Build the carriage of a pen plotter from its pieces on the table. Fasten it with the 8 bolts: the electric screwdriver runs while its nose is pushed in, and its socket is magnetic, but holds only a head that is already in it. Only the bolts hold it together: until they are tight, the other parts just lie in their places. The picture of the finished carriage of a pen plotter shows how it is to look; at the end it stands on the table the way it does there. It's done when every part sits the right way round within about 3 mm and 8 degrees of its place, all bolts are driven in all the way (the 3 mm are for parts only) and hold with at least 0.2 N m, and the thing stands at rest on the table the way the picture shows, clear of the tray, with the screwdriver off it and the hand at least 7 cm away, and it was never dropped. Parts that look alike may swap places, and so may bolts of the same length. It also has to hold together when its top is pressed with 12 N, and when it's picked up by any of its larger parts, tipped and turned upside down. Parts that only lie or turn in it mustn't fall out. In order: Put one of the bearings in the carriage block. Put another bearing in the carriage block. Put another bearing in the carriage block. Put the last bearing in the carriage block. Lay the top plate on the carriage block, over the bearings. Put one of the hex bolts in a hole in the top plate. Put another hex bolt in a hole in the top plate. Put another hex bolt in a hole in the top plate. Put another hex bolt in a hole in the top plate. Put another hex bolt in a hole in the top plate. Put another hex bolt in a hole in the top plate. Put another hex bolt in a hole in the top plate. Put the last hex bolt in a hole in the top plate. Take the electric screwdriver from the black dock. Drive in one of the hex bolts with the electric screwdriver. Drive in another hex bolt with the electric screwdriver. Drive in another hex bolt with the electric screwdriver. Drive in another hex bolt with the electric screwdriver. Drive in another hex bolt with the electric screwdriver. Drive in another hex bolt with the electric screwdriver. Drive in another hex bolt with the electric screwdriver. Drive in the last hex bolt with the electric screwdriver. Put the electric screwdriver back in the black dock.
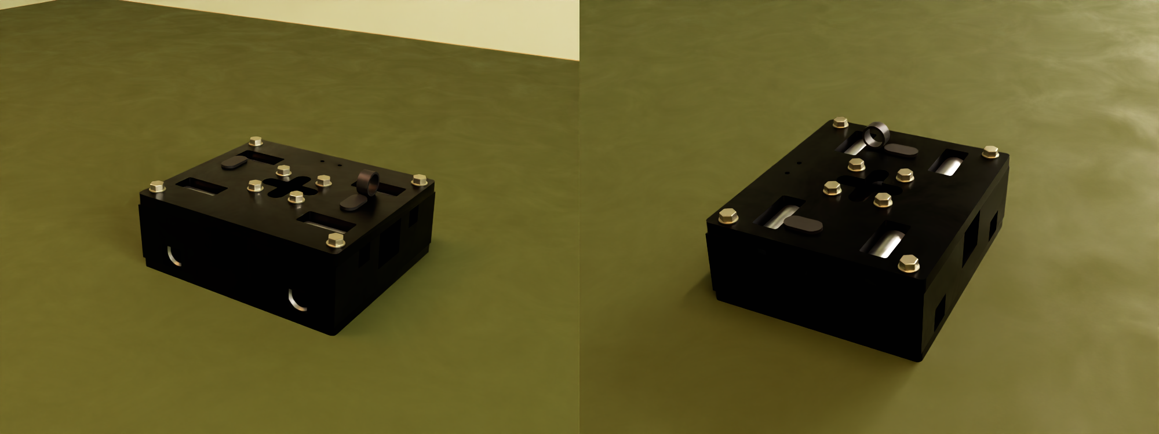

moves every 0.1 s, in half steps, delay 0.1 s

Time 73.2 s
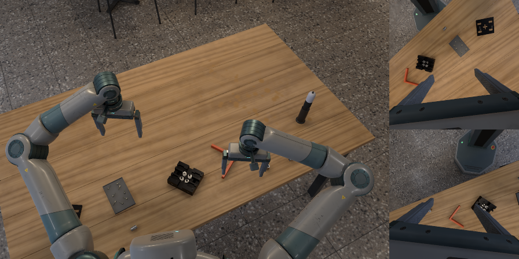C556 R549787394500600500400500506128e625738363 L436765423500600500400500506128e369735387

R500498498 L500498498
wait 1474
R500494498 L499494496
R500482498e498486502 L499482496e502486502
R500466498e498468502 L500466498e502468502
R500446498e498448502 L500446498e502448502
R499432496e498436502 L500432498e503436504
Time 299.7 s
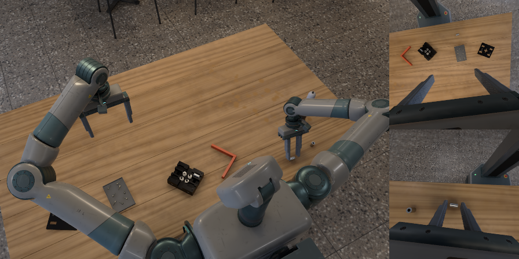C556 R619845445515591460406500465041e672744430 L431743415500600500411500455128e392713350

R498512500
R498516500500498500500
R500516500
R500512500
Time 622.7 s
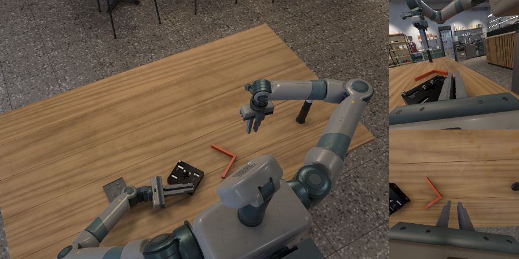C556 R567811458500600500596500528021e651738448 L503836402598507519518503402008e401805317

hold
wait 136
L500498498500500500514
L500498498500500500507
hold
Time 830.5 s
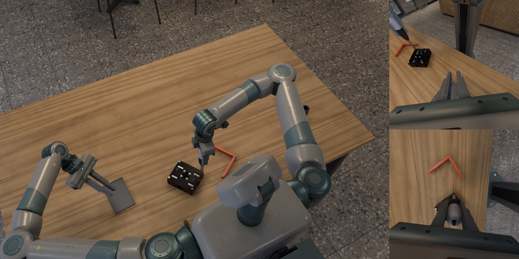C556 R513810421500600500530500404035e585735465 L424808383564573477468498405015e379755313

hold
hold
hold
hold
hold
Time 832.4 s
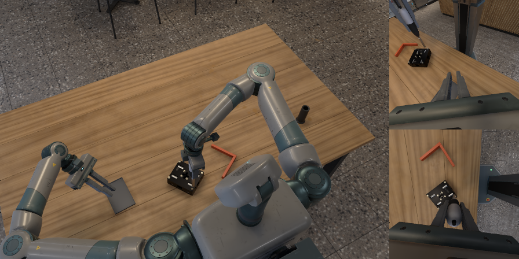C556 R502804403500600500529500404035e564731462 L424808383564573477468498405015e379755313

hold
hold
hold
hold
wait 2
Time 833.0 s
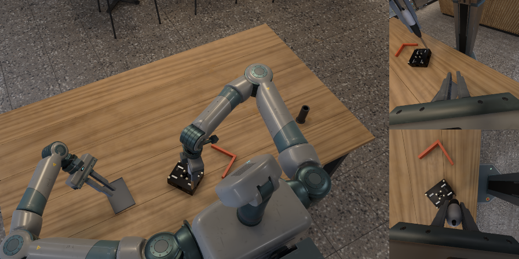C556 R502805402500600500529500404035e562732461 L424808383564573477468498405015e379755313

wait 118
R504498497
R503500495
R503502495
R501504496
R502506498
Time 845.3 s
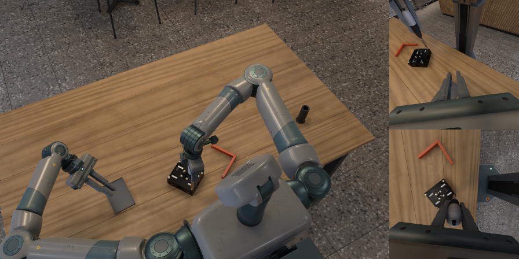C556 R502806401500600500529500404035e562732461 L424808383564573477468498405015e379755313

R504508499
R504510499
R504514499
R502516500
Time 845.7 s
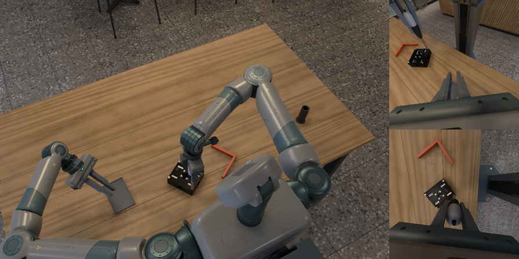C556 R502807401500600500529500404035e562733461 L424808383564573477468498405015e379755313

R502514500
R502512500
hold
hold
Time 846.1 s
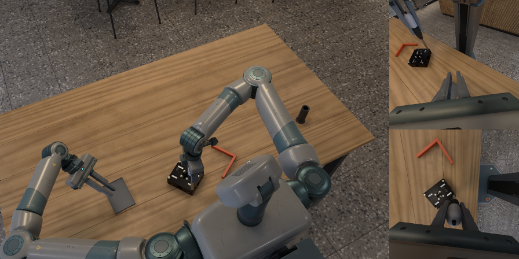C556 R502808401500600500529500404035e562734461 L424808383564573477468498405015e379755314

R502508498
R502508498
hold
hold
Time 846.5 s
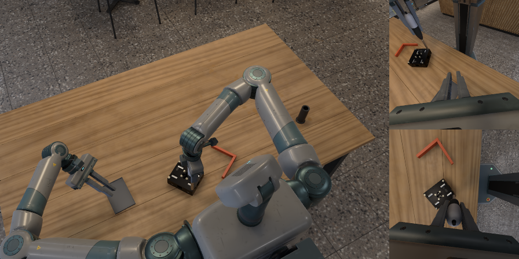C556 R502809401500600500529500404035e561735461 L424808383564573477468498405015e379755314

R502508500
hold
R504508499
R504508497
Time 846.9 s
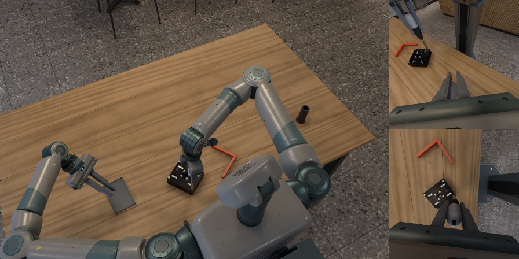C556 R502809401500600500530500404035e561735461 L424808383564573477468498405015e379755314

hold
R502508498
R502510498
hold
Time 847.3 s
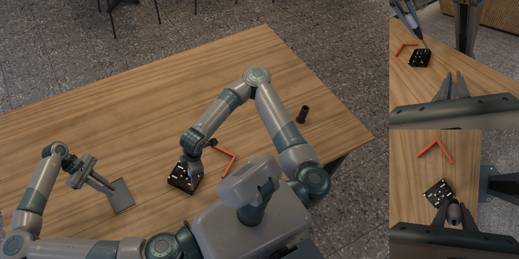C556 R502809401500600501529500404035e561735461 L424808383564573477468498405015e379755314

hold
hold
hold
R502510500
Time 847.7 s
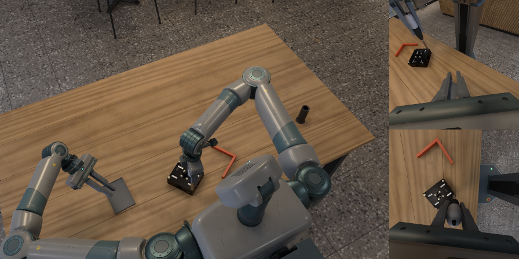C556 R502809401500600501529501404035e561735461 L424808383564573477468498405015e379755314

hold
hold
hold
hold
